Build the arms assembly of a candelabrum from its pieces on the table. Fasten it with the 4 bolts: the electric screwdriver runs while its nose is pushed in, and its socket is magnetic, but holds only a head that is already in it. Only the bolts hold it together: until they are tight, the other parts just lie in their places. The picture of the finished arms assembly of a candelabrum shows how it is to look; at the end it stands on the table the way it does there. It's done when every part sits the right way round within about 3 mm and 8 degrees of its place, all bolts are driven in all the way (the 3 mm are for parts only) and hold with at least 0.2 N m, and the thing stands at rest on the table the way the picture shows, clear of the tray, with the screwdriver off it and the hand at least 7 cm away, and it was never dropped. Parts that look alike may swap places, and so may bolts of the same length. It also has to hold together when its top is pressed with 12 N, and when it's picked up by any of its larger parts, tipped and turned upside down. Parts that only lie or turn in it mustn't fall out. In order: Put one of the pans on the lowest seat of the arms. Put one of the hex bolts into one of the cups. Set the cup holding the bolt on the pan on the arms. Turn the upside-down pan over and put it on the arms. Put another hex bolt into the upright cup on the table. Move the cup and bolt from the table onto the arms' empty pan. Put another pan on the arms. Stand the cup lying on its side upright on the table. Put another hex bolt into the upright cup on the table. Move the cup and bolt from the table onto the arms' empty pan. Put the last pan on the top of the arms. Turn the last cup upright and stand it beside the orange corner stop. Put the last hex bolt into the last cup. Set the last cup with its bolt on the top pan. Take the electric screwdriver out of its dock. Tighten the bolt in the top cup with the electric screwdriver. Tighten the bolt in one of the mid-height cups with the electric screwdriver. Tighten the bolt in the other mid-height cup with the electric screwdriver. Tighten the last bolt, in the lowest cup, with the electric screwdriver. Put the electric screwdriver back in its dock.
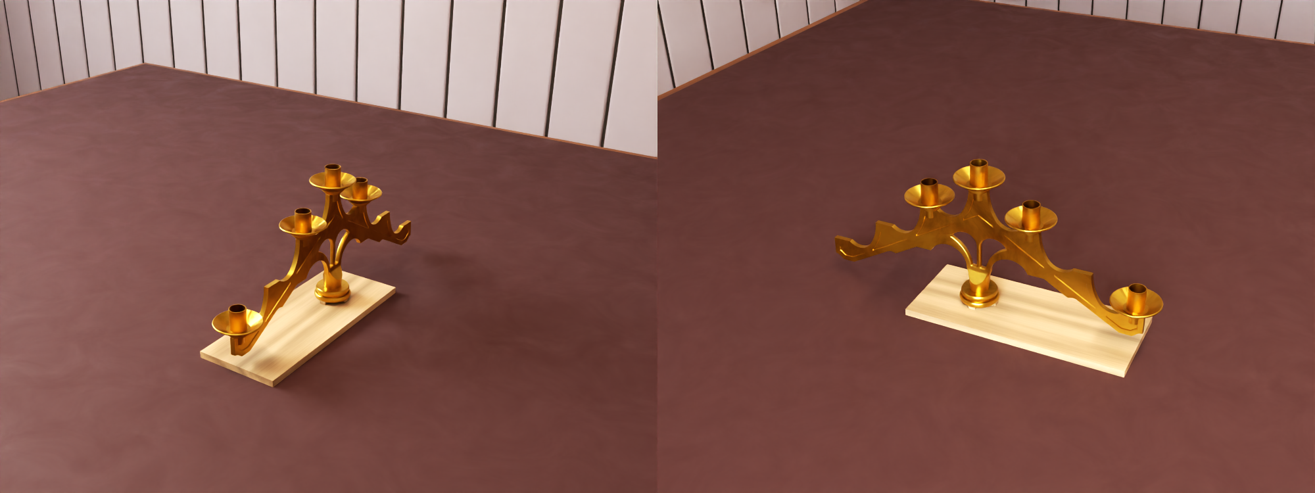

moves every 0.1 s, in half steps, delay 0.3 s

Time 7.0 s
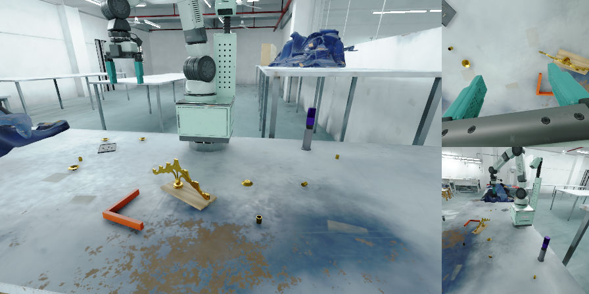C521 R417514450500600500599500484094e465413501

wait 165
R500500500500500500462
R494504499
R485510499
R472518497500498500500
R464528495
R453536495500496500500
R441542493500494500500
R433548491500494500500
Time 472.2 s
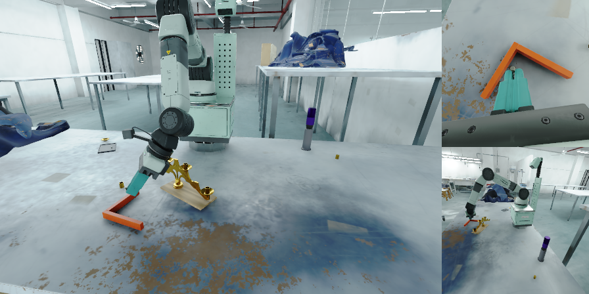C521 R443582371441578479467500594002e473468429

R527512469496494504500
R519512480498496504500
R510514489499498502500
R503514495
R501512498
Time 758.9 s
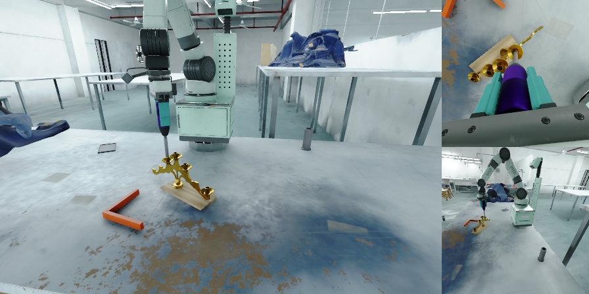C521 R456543414500600500456500590036e453426472

hold
hold
hold
hold
R501508498
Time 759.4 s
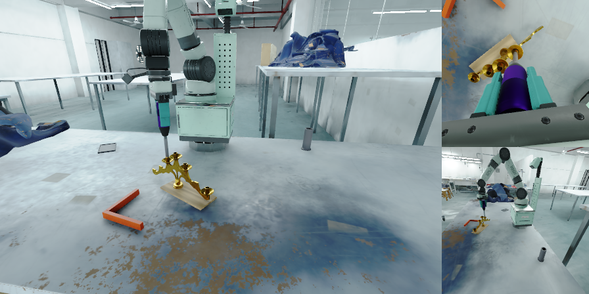C521 R456543414500600500456500590036e452426472

hold
hold
hold
R502506501
hold
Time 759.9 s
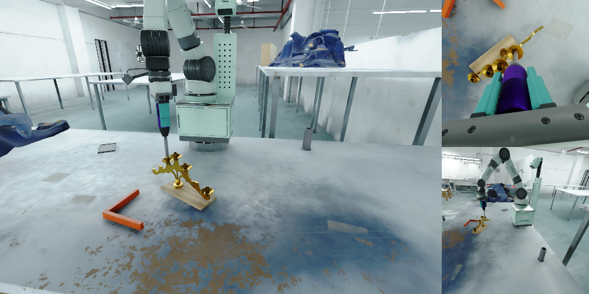C521 R457543414500600500456500590036e452426471

hold
R500506500
R500508500
hold
hold
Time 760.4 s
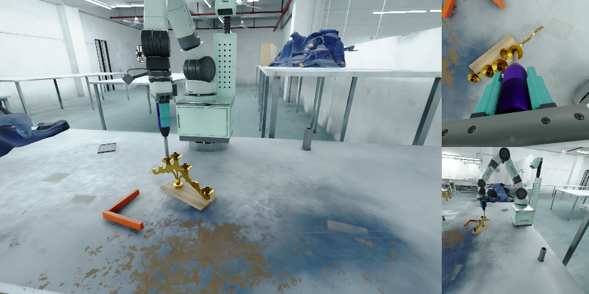C521 R457543414500600500456500590036e453426471

hold
hold
hold
hold
hold
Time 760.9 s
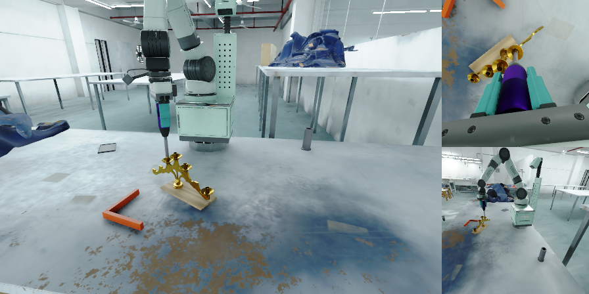C521 R457543414500600500456500590036e452426471

R500508500
hold
hold
hold
hold
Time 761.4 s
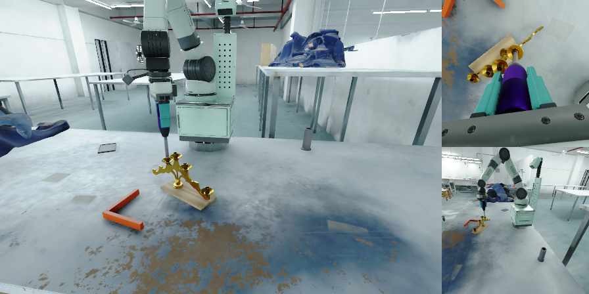C521 R457544414500600500456500590036e452426471

hold
hold
hold
R500508500
hold
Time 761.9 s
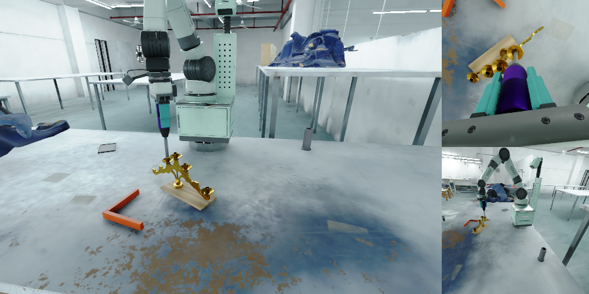C521 R456544414500600500456500590036e452426471

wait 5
Re486506497
hold
hold
hold
hold
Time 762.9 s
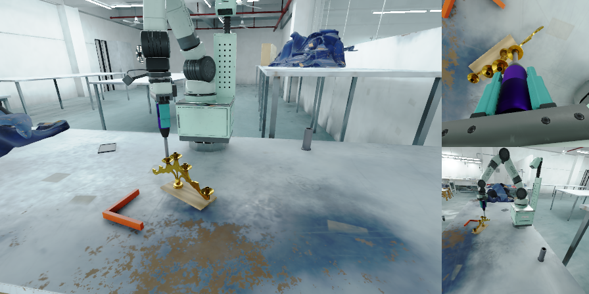C521 R456544414500600500456500590036e451426471

hold
hold
hold
hold
hold
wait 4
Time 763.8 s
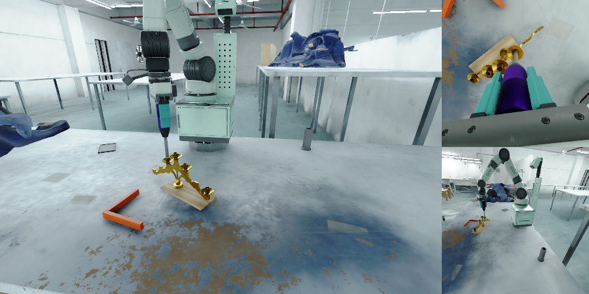C521 R456544414500600500456500590036e451426471

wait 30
R502506501500498500500
R500508500500492500500
R502498501500488500500
R501466503
R503446504
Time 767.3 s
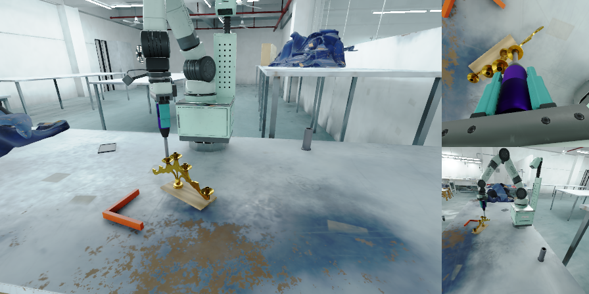C521 R457544414500600500454500589036e451427471

R502460501
hold
hold
R500498500
hold
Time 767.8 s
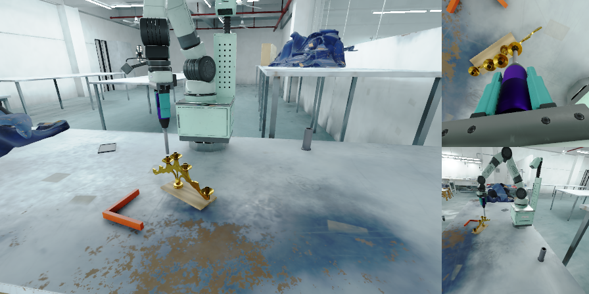C521 R457536415500600500451500587036e452423476

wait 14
R500494500
R500484500
R501474498
R505466494
R515462488
R527460478500498500500
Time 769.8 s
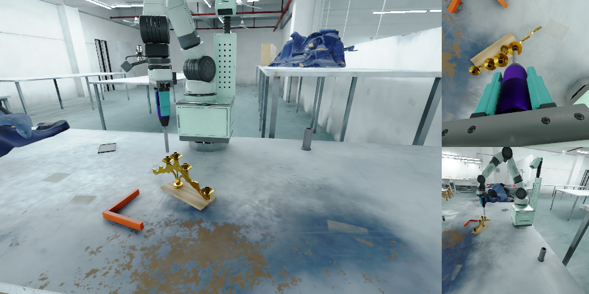C521 R457533415500600500451500587036e453422478

R539466468
R544482462
R548494457
R544500462
R537504471
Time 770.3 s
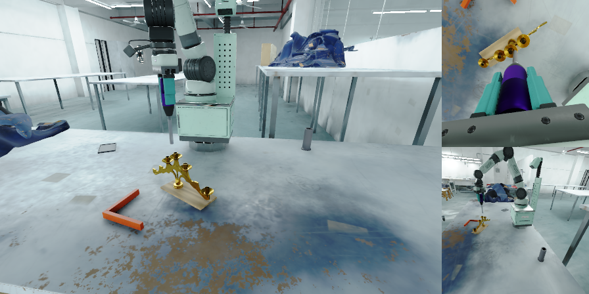C521 R465525408500600500450500587036e456422476

R527510482
R517514488
R505512494
R501510498
R500508500
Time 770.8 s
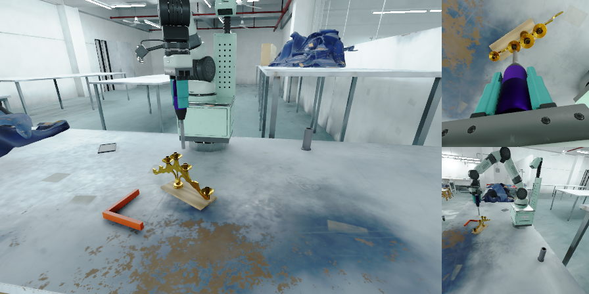C521 R474527401500600500450500587036e458426469

hold
R501500498
hold
R500498500
hold
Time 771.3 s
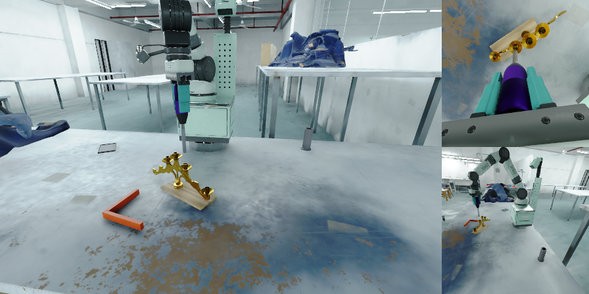C521 R474529400500600500450500587036e457427467

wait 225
R500506500
R500516500
R499524502
R499530502
R500528500
R500518500
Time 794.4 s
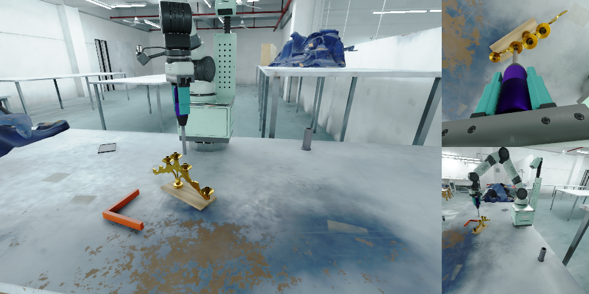C521 R474532400500600500451500587036e457428466

R500510500
R500506500
hold
R500500500
hold
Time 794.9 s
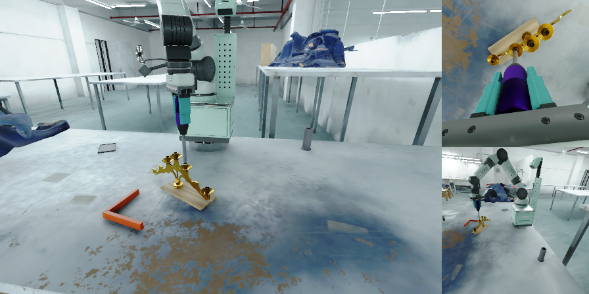C521 R474538400500600500450500587036e456430463

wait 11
R499500502
hold
R499502502
R500502500
R498502499
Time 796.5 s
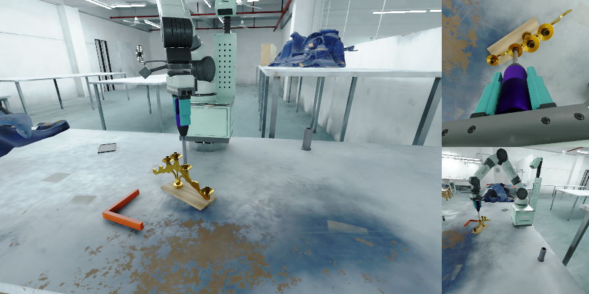C521 R474538401500600500450500587036e456430463

R498502499
R500504500
hold
R501502498
hold
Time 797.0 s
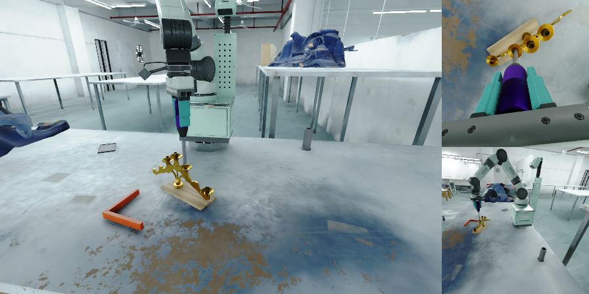C521 R474539401500600500450500587036e456430463

hold
R500500500
R501500503
hold
hold
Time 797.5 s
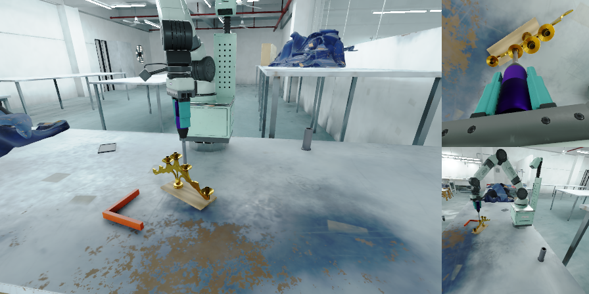C521 R474540400500600500450500587036e456430462

hold
hold
hold
hold
hold
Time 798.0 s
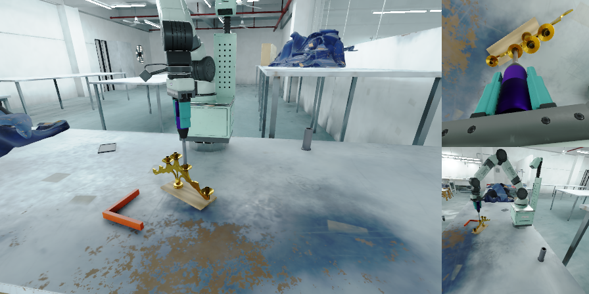C521 R474540401500600500450500587036e456430462

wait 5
R500500500
R500502500
R500504500
hold
R500502500
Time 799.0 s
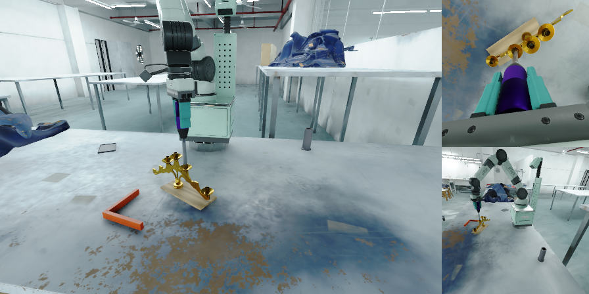C521 R474540401500600500450500587036e456430462

hold
hold
R503502499
R503504499
hold
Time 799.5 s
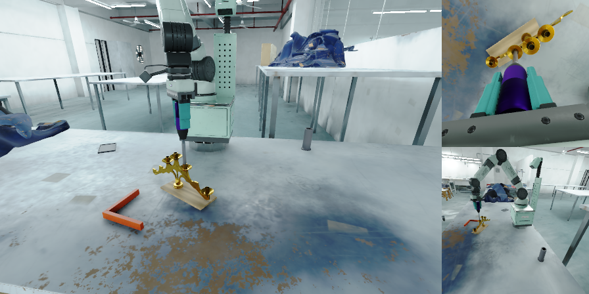C521 R474541401500600500450500587036e456431462

R503504499
R503506499
R503508499
hold
hold
hold
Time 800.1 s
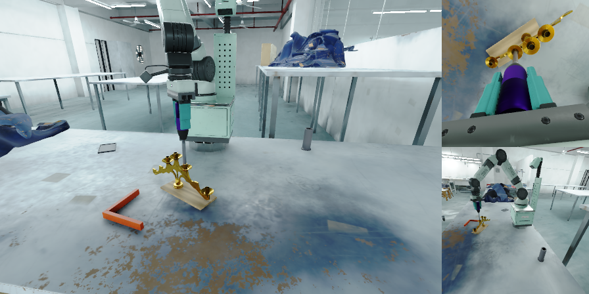C521 R474541400499600500451499587036e457431461

hold
hold
hold
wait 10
R501504498
R501498498
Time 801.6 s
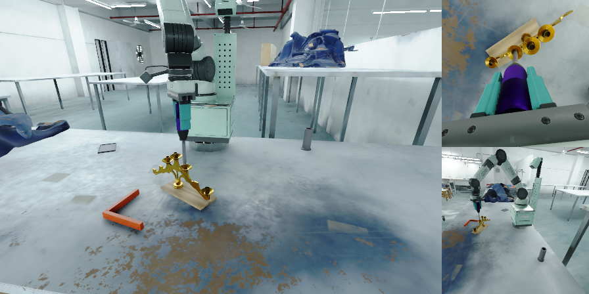C521 R474541400499600500451499587036e457431461

R502494501
R502494501
R501494498
R501494498
hold
hold
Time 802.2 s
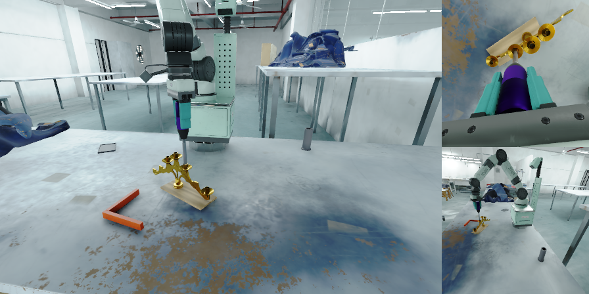C521 R474540400500600500450500587036e456430462

hold
hold
hold
R499498497
hold
R500500500
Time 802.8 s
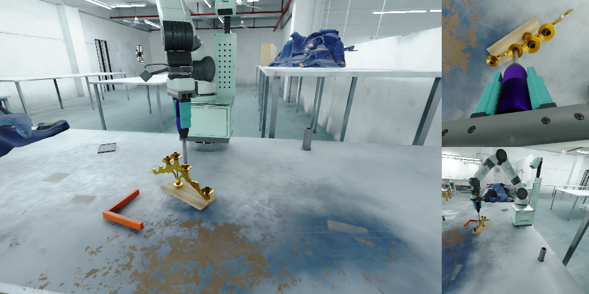C521 R474540400500600500450500587036e456430462

R500502500
R500504500
hold
R502502501
R500504500
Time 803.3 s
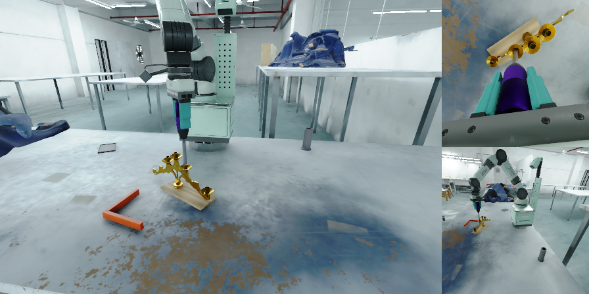C521 R474541400500600500450500587036e456431462

R500506500
R500508500
R500508500
R500508500
hold
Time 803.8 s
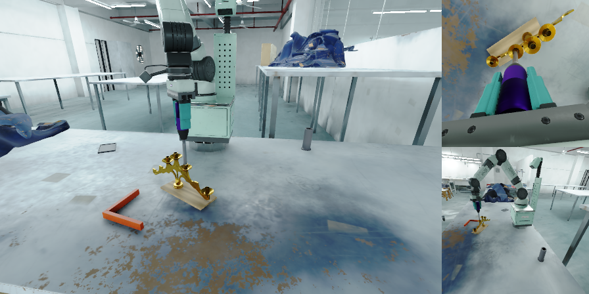C521 R474541400500600500450500587036e456431461

hold
hold
hold
hold
hold
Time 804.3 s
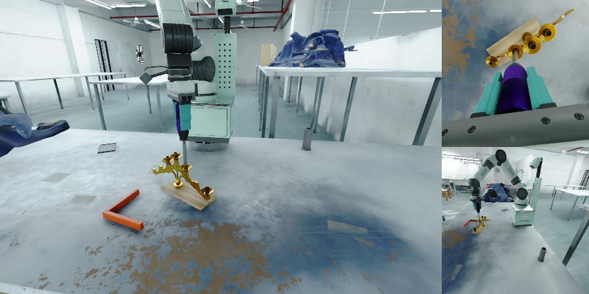C521 R474542400500600500450500587036e456431461

hold
hold
hold
hold
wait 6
R500504500
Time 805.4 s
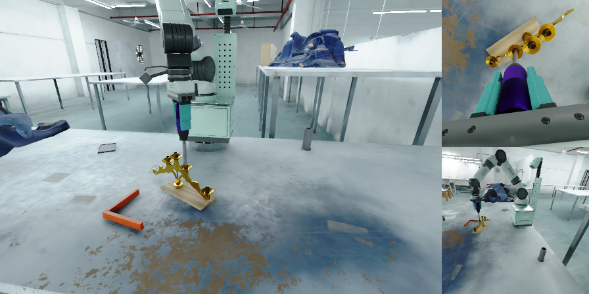C521 R474542400500600500450500587036e456431461

R500506500
hold
R500506500
R500506500
R500508500
hold
